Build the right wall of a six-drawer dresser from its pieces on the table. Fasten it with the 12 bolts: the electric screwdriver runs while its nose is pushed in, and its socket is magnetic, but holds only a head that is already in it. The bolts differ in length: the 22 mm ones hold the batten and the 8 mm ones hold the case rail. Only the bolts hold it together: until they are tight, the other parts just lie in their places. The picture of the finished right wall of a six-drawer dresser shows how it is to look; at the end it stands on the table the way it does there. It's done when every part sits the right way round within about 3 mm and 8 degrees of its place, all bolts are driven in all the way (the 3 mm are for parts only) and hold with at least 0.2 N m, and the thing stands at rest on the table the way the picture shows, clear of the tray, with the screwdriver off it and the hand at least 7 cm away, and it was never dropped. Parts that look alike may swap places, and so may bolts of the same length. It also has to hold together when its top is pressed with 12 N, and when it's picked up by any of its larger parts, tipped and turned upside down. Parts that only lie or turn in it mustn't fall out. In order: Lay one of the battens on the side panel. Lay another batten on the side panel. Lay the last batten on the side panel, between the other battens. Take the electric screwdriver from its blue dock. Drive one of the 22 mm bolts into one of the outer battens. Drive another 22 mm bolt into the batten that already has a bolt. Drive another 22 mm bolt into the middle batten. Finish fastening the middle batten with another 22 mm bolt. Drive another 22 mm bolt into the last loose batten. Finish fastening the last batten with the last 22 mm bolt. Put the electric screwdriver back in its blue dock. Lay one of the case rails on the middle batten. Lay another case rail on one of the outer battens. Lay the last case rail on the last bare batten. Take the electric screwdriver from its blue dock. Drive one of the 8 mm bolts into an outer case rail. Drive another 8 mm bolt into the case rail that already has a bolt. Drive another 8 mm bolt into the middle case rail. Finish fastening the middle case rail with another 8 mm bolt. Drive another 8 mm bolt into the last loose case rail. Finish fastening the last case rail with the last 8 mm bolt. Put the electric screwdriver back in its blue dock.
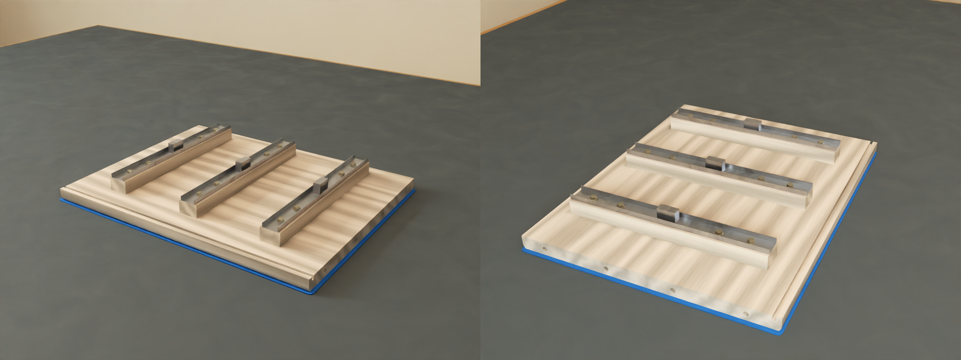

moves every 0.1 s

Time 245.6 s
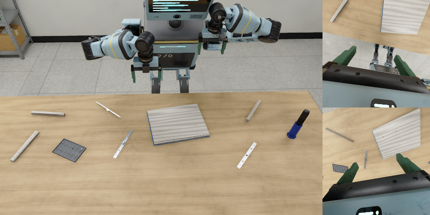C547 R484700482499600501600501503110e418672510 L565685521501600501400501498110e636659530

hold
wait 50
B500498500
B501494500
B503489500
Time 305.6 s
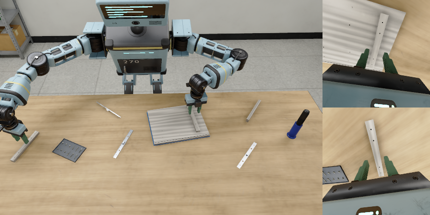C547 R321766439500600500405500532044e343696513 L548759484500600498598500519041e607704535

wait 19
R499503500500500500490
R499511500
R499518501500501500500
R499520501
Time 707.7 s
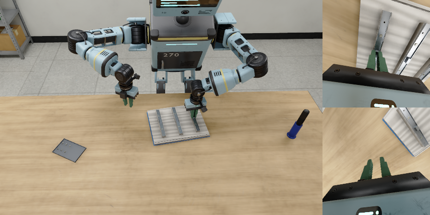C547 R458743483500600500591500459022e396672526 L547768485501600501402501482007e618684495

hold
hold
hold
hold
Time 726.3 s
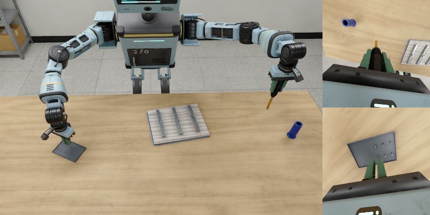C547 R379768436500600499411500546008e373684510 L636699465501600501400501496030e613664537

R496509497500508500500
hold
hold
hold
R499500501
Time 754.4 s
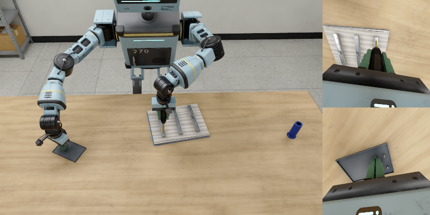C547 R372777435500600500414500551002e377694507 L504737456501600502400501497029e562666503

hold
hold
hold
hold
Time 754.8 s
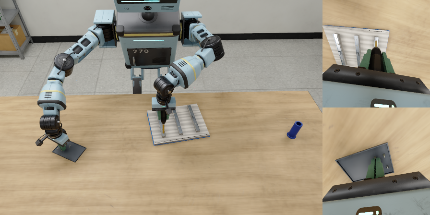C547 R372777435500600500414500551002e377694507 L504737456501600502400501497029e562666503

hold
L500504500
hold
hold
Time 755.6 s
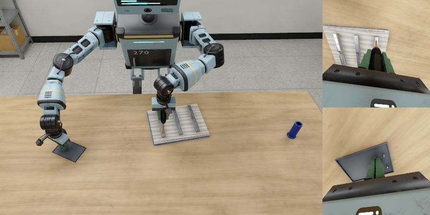C547 R372777435500600500414500551002e376694507 L504737456501600502400501497029e565675501

L500502499
R500502501500499500500
R502490500499498500500 L500503500
R505477501500496499500
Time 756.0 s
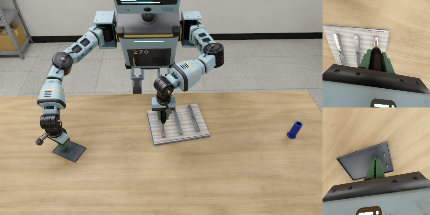C547 R372775435500600499413501549002e375692508 L504738456501600502400501497029e565674501

R519470506499485494500
R535471513498472490500
R543474517496464488500
R548477518495461486500 L500504500
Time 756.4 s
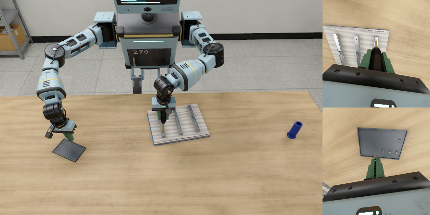C547 R388763441515599498402515508002e367684514 L504738456501600502400501497029e565674501

R552481519493460485500
R554483519491460485500
R554486520488459485500e491501509
R553491520485459485500 Le501504500
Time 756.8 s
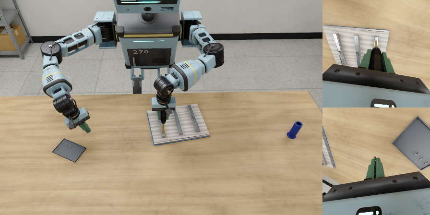C547 R411756449537593499420531449002e362684519 L504738456501600502400501497029e565674501

R553497520483460484500
R554503520482461484500
R553506518479463484500 L500504499
R552510517477465484500
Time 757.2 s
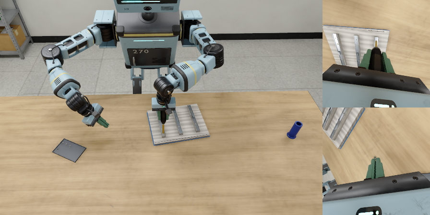C547 R434757458557582500469522408002e360690520 L504738456501600502400501497029e565675501

R546513516479470486500
R540514515481475488500
R530511510487484492500e506513496
R521508506494492496500
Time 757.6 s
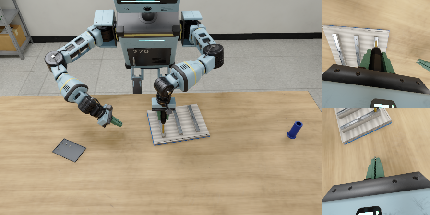C547 R450762463568573502501501400002e362699519 L504738456501600502400501497029e565675501

R511503502
hold
R501500499500500500500
hold
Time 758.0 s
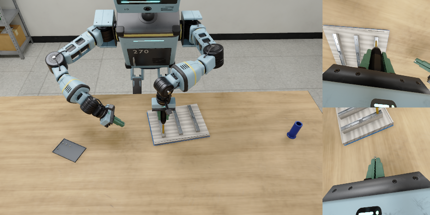C547 R452762464569572502503501400002e364699518 L504738456501600502400501497029e565675501

R500501500
L500504500
hold
hold
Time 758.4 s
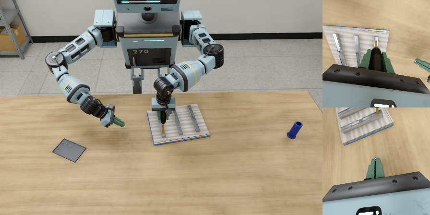C547 R452762464569573502503501400002e364699518 L504738456501600502400501497029e565675501

hold
hold
hold
hold
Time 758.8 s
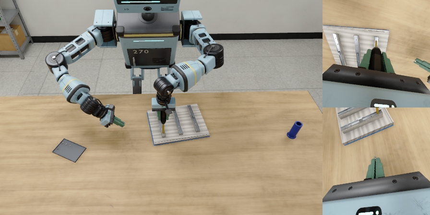C547 R452762464569573502503501400002e364699518 L504738456501600502400501497029e565676501

hold
L500504500
hold
hold
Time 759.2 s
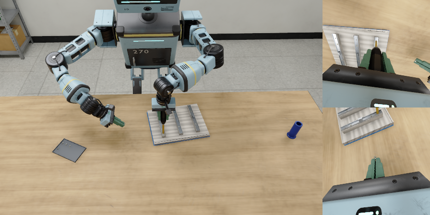C547 R452762464569573502503501400002e364699518 L504738456501600502400501497029e565676501

hold
hold
hold
hold
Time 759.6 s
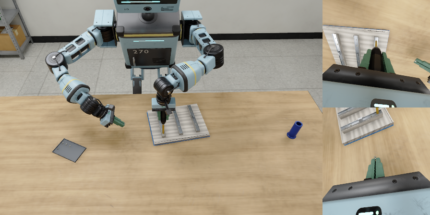C547 R452762464569573502503501400002e364699518 L504738456501600502400501497029e565676501

L500504500
hold
hold
hold
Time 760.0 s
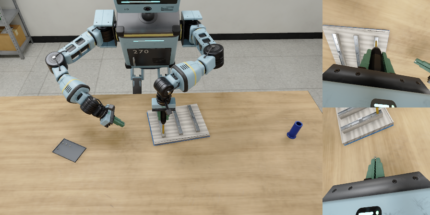C547 R452762464569573502503501400002e364699518 L504739456501600502400501497029e565676501

hold
hold
hold
hold
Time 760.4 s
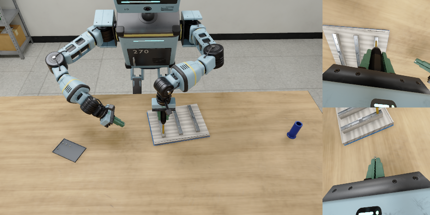C547 R452762464569573502503501400002e364699518 L504739456501600502400501497029e565676501

hold
hold
hold
hold
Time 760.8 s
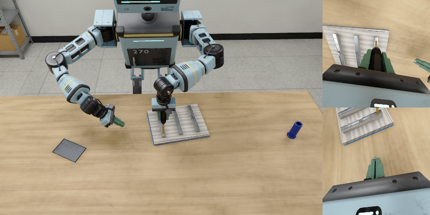C547 R452762464569573502503501400002e364699518 L504739456501600502400501497029e565676501

hold
hold
hold
L501499500
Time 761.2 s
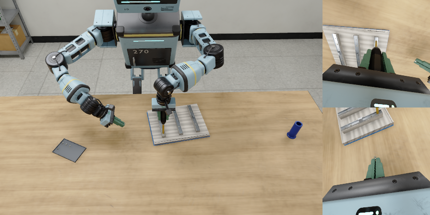C547 R452762464569573502503501400002e364699518 L504738456501600502400501497029e565676501

L501488500
L500478501499500502500
R500499500 L494470502499500506500
L486475506500500513500
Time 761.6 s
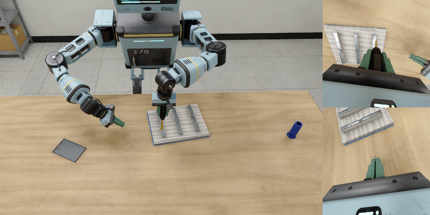C547 R452762464569573502503501400002e364699518 L502729456494600501400494497029e567673502

L477488509500500522500e522507505
L471500511499500528500
L468504512499500531500
L466504511499501531500
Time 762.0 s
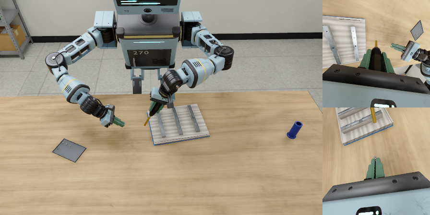C547 R452762464569573502503500400002e363700518 L490729461455589500411455498029e577680504

L465510512499501530500e517538507
L469511510499500525500
L478511506500500515500
L487510503500500507500
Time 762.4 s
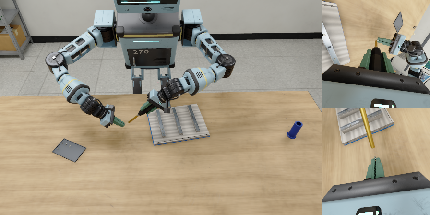C547 R452762464569573502503501400002e363700518 L479733464431572500428431498029e582694507

L493504501
hold
hold
hold
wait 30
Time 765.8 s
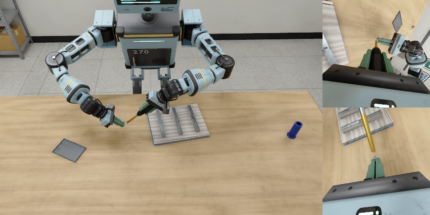C547 R452762464569573502503501400002e363700518 L478734465430571499429430498029e581696507

R503499500
R506498500
R507497500499499500500
R505497500
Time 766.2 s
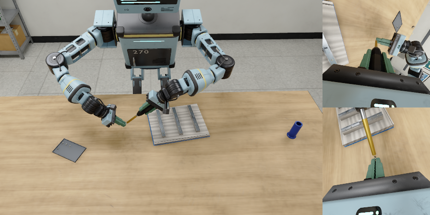C547 R454761464569573502504500400002e364699517 L478734465430571499429430498029e581696507

R502496500
R501497501
R502498501
R502499501
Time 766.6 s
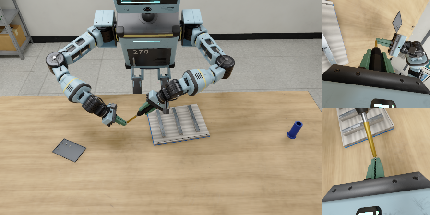C547 R455760464569573502504500400002e364699517 L478734465430571500429430498029e581696507

R503499500
R503499498
R502499498500500500500
R502499501500500501500
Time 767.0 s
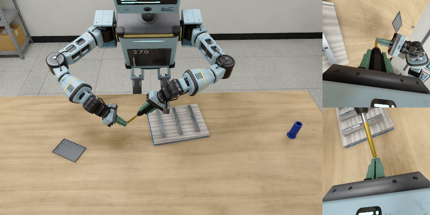C547 R455760464568573502503500400002e365699517 L478734464430571499429430498029e582695507

R501498501500500504500 L499500501503498501500
R501497500500500508500 L499500501507493501500
R501497499500500511500 L499501501513487501500
R501496500499500511500 L499501501519482501500
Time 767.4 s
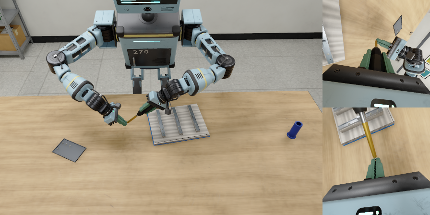C547 R455760464558582502503500400002e367695514 L478734464430571499431431479029e582695507

R501496500499500508500 L499501501522478501500e500494500
L499501501525476501500
L499502501525475501500
R502499500 L499503502525475501500
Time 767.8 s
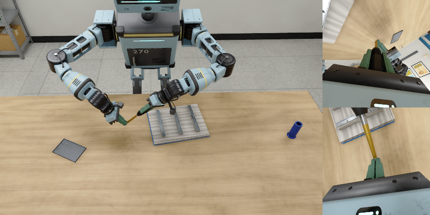C547 R455760464553585502504500400001e369692513 L478734464429570499447446434029e582693507

L500501501525475501500e501491499
L499500501525476501500
L499501501524477501500
L499500501520480501500
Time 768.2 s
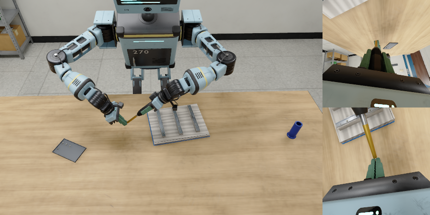C547 R455760464553585502504500400002e369692513 L478734464428570499476474406029e583690507

L499501502514486501500
L499500501507494500500
L499500501502499500500
hold
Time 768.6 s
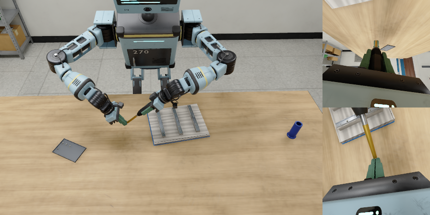C547 R455760464553585502504500400001e369692513 L478734464428569499486483403029e583689507

hold
hold
hold
hold
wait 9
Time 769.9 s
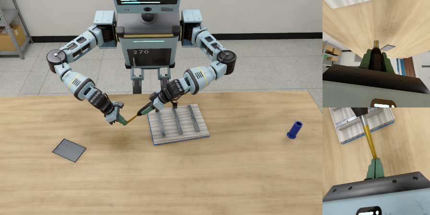C547 R455759464553585502504500400001e369692513 L478735464428569498485483403029e583689507

hold
R501500500500500500514
R501500500500500500508
hold
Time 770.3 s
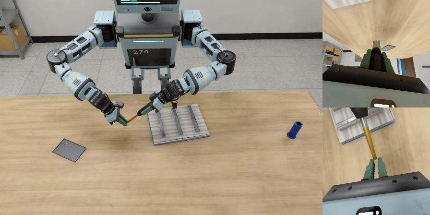C547 R455759464553585502504500400009e369692512 L478735464428570499485483403029e583689507

hold
hold
hold
R495496499501502500500
R486489498502504501500e492490506
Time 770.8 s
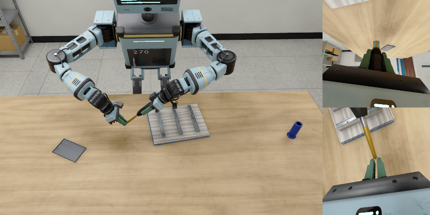C547 R454758463553585502502501400007e368692513 L478735465428570499485483403029e583689507

R472488495506512503500 L504495503498503498500
R458497491512523507500 L512487507494507494500
R449505488516531510500 L517482515489514489500
R446508486517534511500 L517482522483523483500e501468502
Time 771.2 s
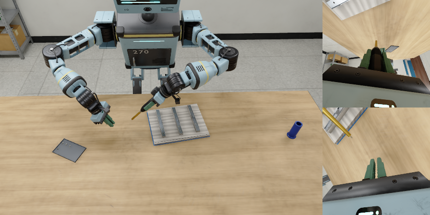C547 R435758459544590500465517408007e364687517 L483730469437578500468474409029e585684508

R447507486515535510500e494490506 L515486526481530479500
R447506487514536510500 L515489527482533477500
R447505485513537511500 L515491527484535477500
R448507484512537511500 L514494528487536477500
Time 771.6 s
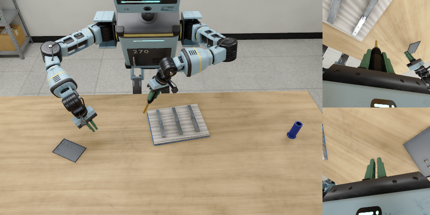C547 R412761452530596500421524444007e361684519 L489725481467594502421474445029e581670508

R448506482510537511500 L514495527490536478500
R447509482508538511500 L515498526494536479500e480480498
R447509484506538511500e505497495 L514502521496531482500
R448508488505538511500 L510506514498522487500
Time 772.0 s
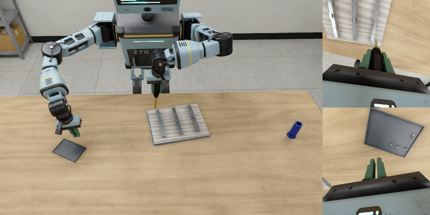C547 R388764445514599499401514499007e363684518 L495725491496600502401496490029e574662507

R451505488503536510500 L505505507499512492500
R456510490503533509500 L502504503500505497500
R465508490502526507500 L500499500
R478509494501516505500 L500499500500500500500
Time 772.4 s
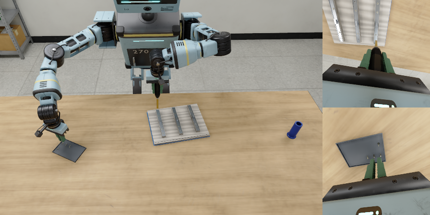C547 R371768441502600500409502542007e366685515 L496727492500600501400500498029e571661506

R489508498500508503500
R496504499
hold
hold
hold
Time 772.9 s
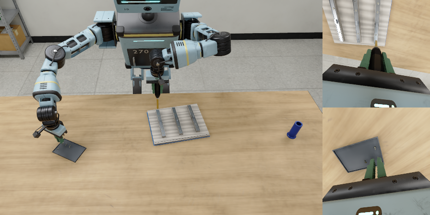C547 R369769441500600499411500546007e367686514 L496727492501600502400501498029e571661506

hold
hold
hold
hold
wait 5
